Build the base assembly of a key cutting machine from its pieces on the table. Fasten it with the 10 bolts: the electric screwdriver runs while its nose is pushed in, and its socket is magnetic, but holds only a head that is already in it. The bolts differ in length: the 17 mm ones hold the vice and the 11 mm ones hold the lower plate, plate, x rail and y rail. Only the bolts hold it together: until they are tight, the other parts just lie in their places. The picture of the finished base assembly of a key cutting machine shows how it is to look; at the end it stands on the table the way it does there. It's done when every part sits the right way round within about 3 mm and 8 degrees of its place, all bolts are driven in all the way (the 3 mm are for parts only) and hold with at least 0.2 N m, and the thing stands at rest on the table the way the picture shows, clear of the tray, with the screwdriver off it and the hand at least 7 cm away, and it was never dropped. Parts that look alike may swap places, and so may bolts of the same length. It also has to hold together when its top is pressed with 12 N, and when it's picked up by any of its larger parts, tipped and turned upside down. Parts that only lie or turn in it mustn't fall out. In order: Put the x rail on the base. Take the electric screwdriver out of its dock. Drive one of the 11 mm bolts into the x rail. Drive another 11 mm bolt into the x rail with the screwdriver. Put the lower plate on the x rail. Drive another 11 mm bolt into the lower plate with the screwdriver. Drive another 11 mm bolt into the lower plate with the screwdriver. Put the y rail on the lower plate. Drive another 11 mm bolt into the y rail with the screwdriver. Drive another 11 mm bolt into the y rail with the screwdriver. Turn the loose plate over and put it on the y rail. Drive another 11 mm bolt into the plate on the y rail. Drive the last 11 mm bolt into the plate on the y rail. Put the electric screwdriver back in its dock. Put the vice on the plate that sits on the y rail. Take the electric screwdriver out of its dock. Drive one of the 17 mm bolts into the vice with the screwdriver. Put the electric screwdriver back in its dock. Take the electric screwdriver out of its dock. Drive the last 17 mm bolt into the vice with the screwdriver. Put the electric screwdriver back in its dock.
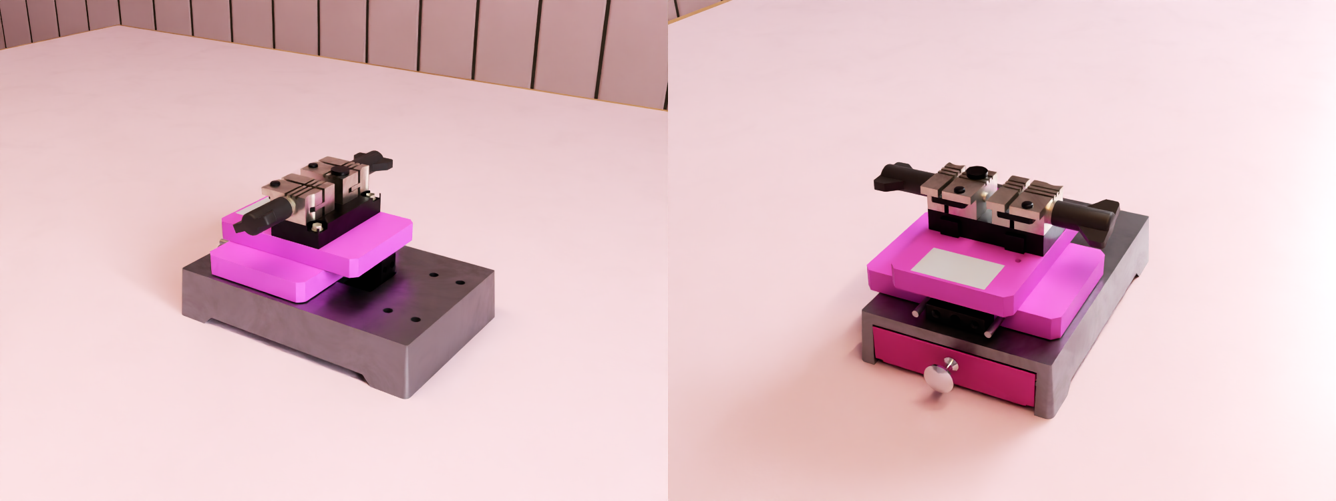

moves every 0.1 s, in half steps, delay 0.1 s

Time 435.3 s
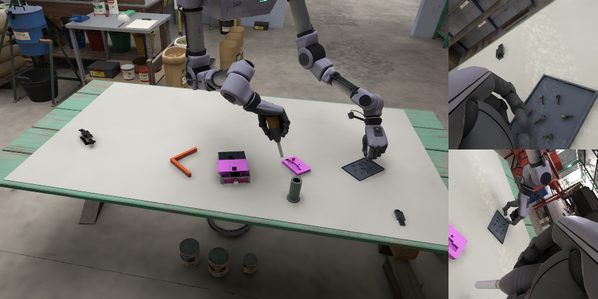C536 R545650482530591472590482540023t515527624i522565626m505564625r488557622l469559609e475628552 L646699516500600500494500600001t515465608i522442610m505456574r489460566l473462560e593619590

L491528498
L491530498
L495524497
L498520499500500498500
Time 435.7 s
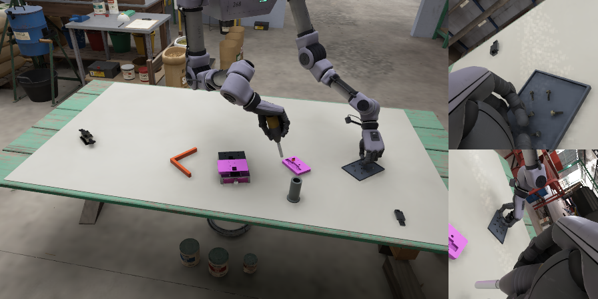C536 R545650482530591472590482540023t515527624i522565626m505564625r488557622l469559609e475628552 L644705516499600500493500600001t515465608i522442610m505456574r489460566l473462560e593618588

L500516498
L500510498
Rm499489496 L500506498
Rm499489496
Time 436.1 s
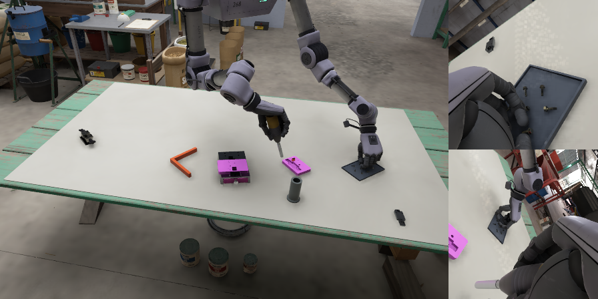C536 R545650482530591472590482540023t515527624i522565626m505564625r488557622l469559609e475628552 L644708515500600499493501600001t515465608i522442610m505456574r489460566l473462560e594617585

hold
Rm499489495 Li500499500
Rm499489495
Rm499489495
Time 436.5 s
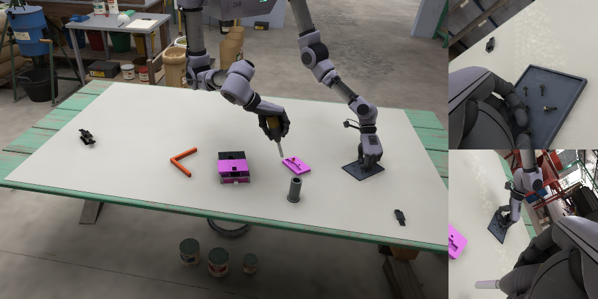C536 R545650482530591473590482540023t515527624i522565626m505564625r488557622l469559609e475628552 L644708515500600499493501600001t515465608i522443609m505456574r489460566l473462560e594617585

Rm499489495
Rm499489495 Li500499501
Rm499489495
Rm499490495 L500504500
Rm499490495
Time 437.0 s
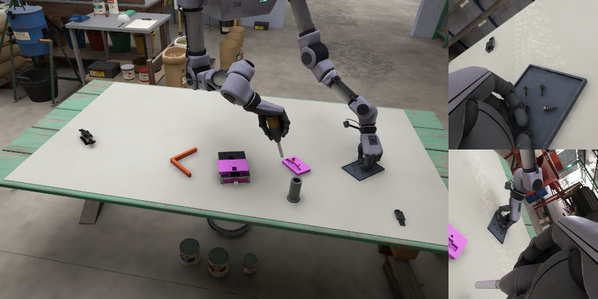C536 R545650482530591472590482540023t515527624i522565626m505564625r488557622l469559609e475628552 L644708515500600499493501600001t515465608i522442609m505456574r489460566l473462560e594617585

Lt500497500i500503500
Rm499489496 L499502502t500495500i499504500
Rm499489496
Rm499489496 Lt500496500i499504500
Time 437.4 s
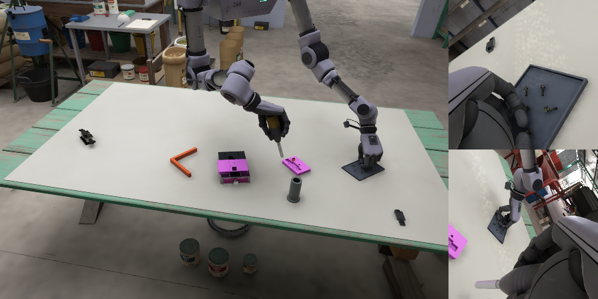C536 R545650482530591472590482540023t515527624i522565626m505564625r488557622l469559609e475628552 L644708515500600499493501600000t515463608i522444609m505456574r489460566l473462560e594617585

Rt504539483m499489495 Lt500497500i499504500
Rm499489495 Lt500497500
Rm499489495 Lt501500499i500500499
Rm499489495 Lt501497498i500502498m500500497r500500497l500500497
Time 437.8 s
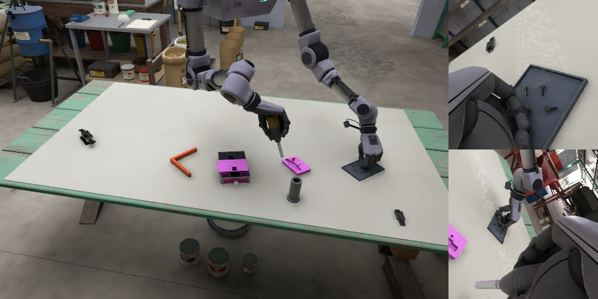C536 R545650482530591472590482540023t514527624i522565625m505564625r488557622l469559609e475628552 L644708515500600499493501600000t515460609i521448610m505456574r489460566l473462560e594617585

Rt506538483m499489495 L498504500
Rm499489495 Lt501496498i500503499m500500497r500500497
Rm499489496 Lm500500497r500500497l500500498
Rm499489496 Lm500500497r500500497l500500498
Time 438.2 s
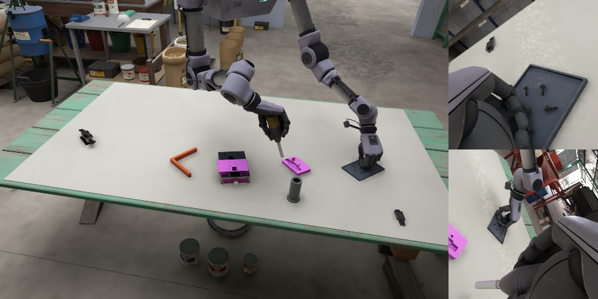C536 R545650482530591472590482540023t514527624i522565625m505564625r488557622l469559609e475628552 L644708515500600499493501600000t515460608i521448609m505456571r489460563l473462557e594617585

Rt505538484m499489496 Lm500500497r500500497l500500498
Rm499489495 Lm500500497r500500497l500500498
Rm499489495 Lm500500497r500499498l500499498
Rm499489495 L498502500m500500497
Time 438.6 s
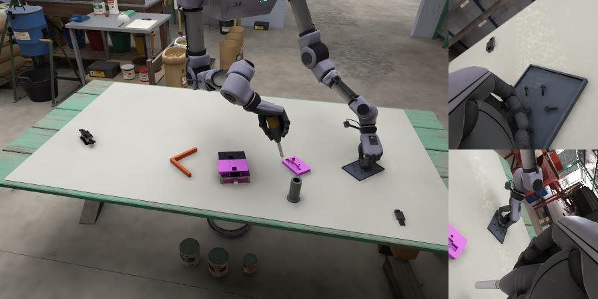C536 R545650482530591472590482540023t514527624i522565625m505564625r488557622l469559609e475628552 L644708515500600499493501600000t515460608i521448609m505456567r489460560l473462555e594617585

Rm499489495 L498498500m500499498r500499499l500499499
Rm499489495 L498490500r500499499l500499499
Rm499489495 L500480500i500504498r500499499
Rm499489495 L500470498
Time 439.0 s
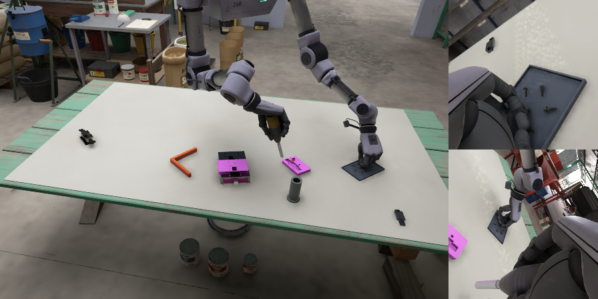C536 R545650482530591473590482540023t514527624i522565625m505564625r488557622l469559609e475628552 L644708515500600500494500600000t515460608i521448609m505455564r488459558l473461553e594618586

Rm499489495 L500468500502498501500
Rm499489495 L498472500
Rm499489495 L500478500
Rm499489495 L500490500
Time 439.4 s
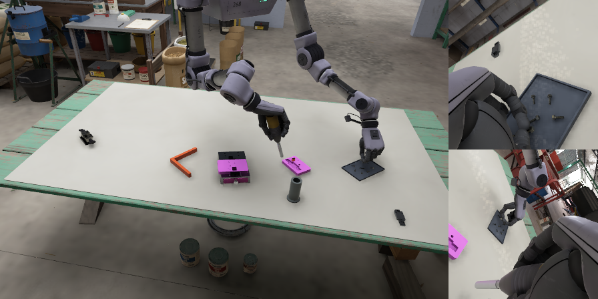C536 R545650482530591473590482540023t514527624i522565625m505564625r488557622l469559609e475628552 L644701515500600500493499600000t515460608i521448609m505455564r488458557l472461552e591620590

Rm499489495
Rt506539483m499489495
Rm499489495
Rm499489495
